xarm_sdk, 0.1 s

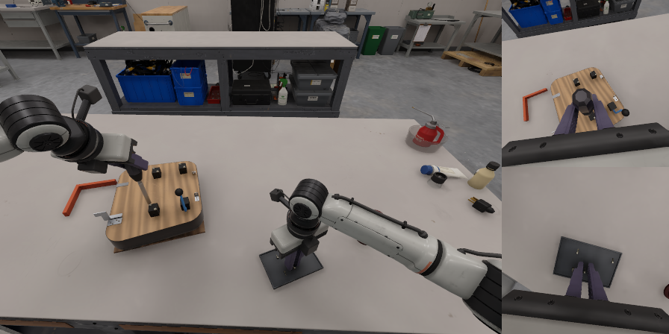R 438 -99 17, 0 0 -100, 50 -87 0, 12. L 569 306 238, 60 0 -80, 0 -100 0, 31. Base. Camera 154 3 598, 75 2 -66, 3 -100 0
right.set_servo_cartesian([438.4, -99.1, 16.9, 179.7, -0.1, 30.1])
right.set_gripper_position(80)
left.set_servo_cartesian([569.3, 305.7, 237.6, -179.8, -37.2, -0.4])
left.set_gripper_position(204)
base.move(0.0, 0.0, 0.0)

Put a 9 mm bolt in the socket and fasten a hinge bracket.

right.set_servo_cartesian([437.4, -99.1, 26.9, 179.7, -0.1, 30.1])
right.set_gripper_position(199)
left.set_servo_cartesian([568.3, 305.7, 251.6, -179.7, -37.2, -0.4])
left.set_gripper_position(140)
base.move(-0.1, -0.1, 0.0)
